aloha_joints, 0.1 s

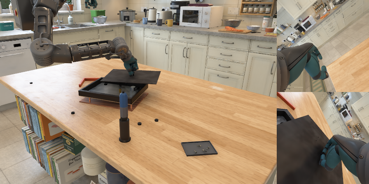R joints -30 41 32 106 77 -62 -70, 391 -512 117, 23 -17 -96, 68 73 3, 0, tips 18 37 106, 19 57 107, 6 45 63, -10 43 56. L joints 51 58 -22 120 56 -104 44, 509 332 444, 0 0 -100, -99 -17 0, 16, tips 17 -25 107, 17 -68 107, 6 -43 74, -10 -41 66. Torso joints 402. Base. Camera -241 -1556 521, 50 78 -38, 84 -54 -1
[0.886, 1.013, -0.379, 2.093, 0.972, -1.821, 0.766, 0.16, 0.017, -0.025, 0.107, 0.017, -0.068, 0.107, 0.006, -0.043, 0.074, -0.010, -0.041, 0.066, -0.526, 0.719, 0.560, 1.859, 1.343, -1.084, -1.221, 0.00, 0.018, 0.037, 0.106, 0.019, 0.057, 0.107, 0.006, 0.045, 0.063, -0.010, 0.043, 0.056, 0.402, 0.000, 0.000, 0.000]

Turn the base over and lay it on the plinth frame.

[0.887, 1.013, -0.381, 2.093, 0.971, -1.823, 0.766, 0.16, 0.017, -0.025, 0.107, 0.017, -0.068, 0.107, 0.006, -0.043, 0.074, -0.010, -0.041, 0.066, -0.650, 0.621, 0.675, 1.931, 1.332, -1.065, -1.213, 0.00, 0.019, 0.042, 0.103, 0.020, 0.051, 0.104, 0.006, 0.045, 0.063, -0.010, 0.043, 0.056, 0.402, 0.000, 0.000, 0.000]
